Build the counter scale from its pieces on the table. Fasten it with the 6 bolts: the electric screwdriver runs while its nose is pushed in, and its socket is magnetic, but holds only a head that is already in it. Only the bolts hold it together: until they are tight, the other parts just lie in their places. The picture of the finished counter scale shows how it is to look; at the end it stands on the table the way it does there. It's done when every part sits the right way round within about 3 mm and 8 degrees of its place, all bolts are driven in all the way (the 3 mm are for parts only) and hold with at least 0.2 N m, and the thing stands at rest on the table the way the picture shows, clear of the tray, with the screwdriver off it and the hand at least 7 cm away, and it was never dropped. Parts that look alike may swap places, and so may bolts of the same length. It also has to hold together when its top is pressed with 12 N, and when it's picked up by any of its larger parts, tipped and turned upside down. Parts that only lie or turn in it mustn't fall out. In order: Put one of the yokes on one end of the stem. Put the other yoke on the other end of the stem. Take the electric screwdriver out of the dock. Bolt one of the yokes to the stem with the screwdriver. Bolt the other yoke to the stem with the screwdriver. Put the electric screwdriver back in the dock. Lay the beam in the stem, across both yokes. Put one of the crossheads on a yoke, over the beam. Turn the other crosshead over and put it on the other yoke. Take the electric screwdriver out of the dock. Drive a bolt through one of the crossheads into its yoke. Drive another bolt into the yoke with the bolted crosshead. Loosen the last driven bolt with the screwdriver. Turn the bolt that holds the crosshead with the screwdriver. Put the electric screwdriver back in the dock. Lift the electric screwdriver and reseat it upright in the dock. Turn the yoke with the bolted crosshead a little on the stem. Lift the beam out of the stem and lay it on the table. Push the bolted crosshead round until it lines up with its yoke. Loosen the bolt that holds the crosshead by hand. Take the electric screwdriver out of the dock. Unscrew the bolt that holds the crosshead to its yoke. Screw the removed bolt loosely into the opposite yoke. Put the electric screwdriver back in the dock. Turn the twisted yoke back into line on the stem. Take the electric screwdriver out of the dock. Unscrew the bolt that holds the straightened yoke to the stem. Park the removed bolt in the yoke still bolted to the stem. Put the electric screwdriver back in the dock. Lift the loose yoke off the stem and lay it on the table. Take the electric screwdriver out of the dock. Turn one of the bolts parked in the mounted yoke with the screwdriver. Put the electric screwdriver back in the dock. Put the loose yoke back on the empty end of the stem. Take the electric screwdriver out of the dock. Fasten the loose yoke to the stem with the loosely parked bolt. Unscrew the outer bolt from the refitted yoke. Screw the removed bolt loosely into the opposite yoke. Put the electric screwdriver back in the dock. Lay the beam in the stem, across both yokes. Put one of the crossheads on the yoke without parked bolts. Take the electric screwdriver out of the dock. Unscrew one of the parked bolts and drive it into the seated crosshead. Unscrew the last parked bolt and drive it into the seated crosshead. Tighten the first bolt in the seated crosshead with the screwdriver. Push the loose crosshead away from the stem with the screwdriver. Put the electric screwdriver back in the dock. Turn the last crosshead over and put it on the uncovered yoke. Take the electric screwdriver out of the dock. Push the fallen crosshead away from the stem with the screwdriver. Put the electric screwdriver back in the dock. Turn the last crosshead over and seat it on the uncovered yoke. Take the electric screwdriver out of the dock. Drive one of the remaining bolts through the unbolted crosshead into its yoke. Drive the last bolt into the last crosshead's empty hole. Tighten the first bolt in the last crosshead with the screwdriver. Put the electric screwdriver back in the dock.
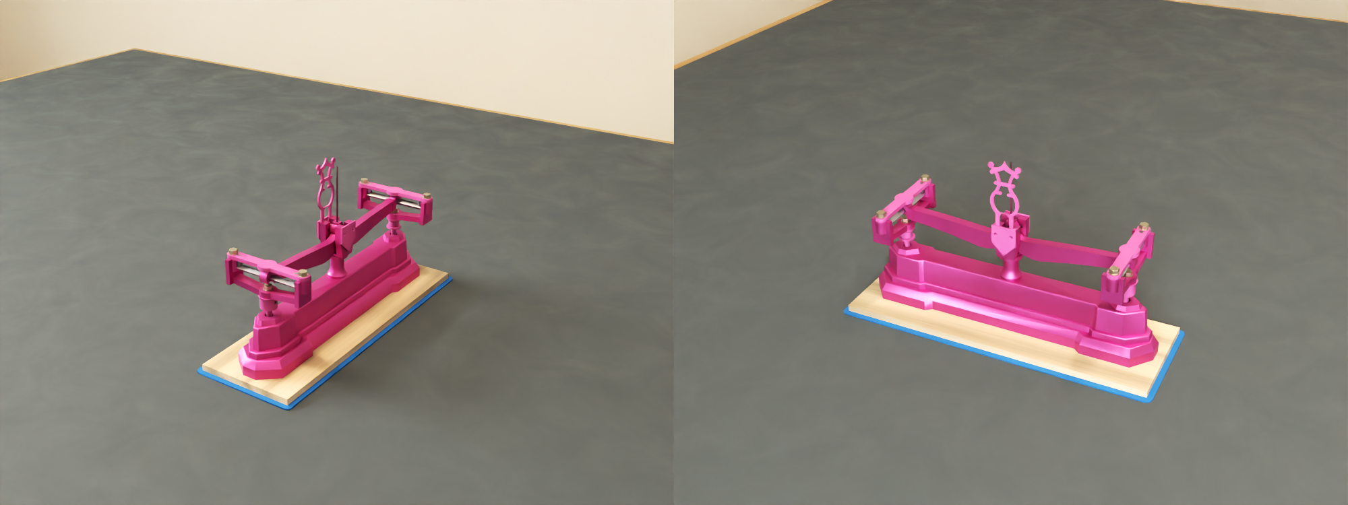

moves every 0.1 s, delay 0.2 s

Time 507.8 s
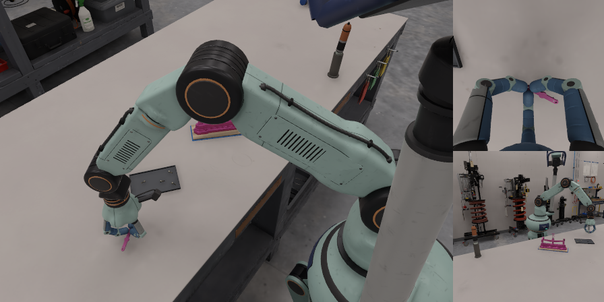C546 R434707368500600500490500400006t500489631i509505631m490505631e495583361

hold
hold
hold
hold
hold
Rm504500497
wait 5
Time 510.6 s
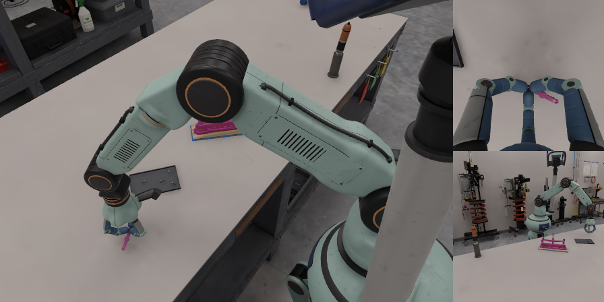C546 R434706369500600500492500400006t500489631i509506631m490506631e496582362

R509485541500495499500t500502499
R512485547500496499500
R513487551501498500500
R513488551
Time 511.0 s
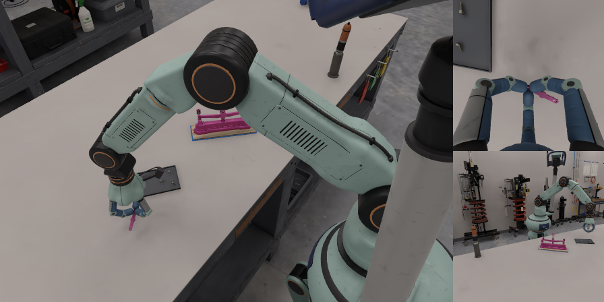C546 R437700385502600500501500400006t500489631i509505631m490505631e500579370

R514489550
R514490549502501500500
R514491549
R513491548502501501500
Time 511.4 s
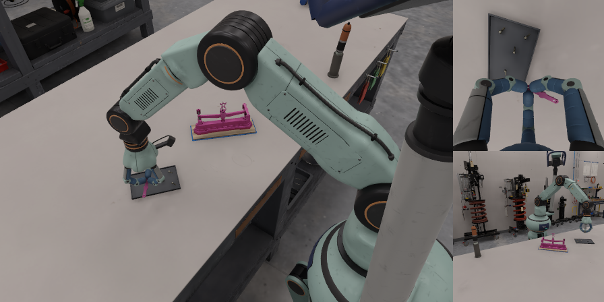C546 R443695407501600500502500400006t500489631i509505631m490505631e505578380

R513493548502501501500
R513494548503501501500
R513494548503500501500
R513494549503500502500m503499498
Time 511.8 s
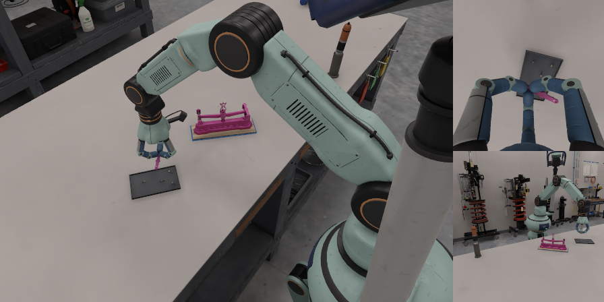C546 R448692426500600503500503400006t500489631i509505631m490505631e508579387

R512494549503499502500i497499498
R511495549503498501500
R511497550504496501500
R511500549504494501500
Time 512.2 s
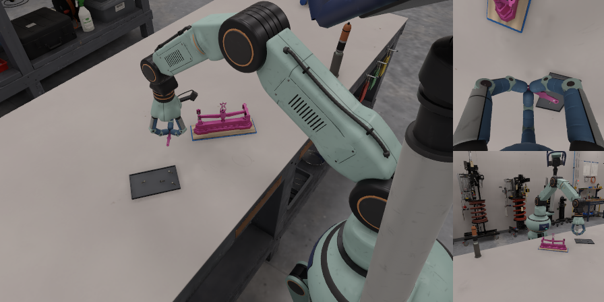C546 R454689451497600507501507400006t500489631i509505631m490505631e513584398

R509501543503493501500
R508503535502492500500
R505503524502492500500
R502502514501494500500
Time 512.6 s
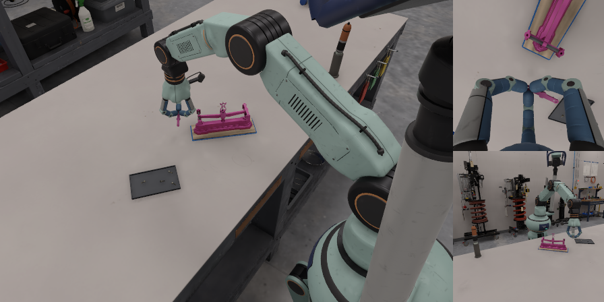C546 R458689469495599510509510401006t500489631i509505631m490505631e515591405

R501501506
R500500502t500501500
R500500500
hold
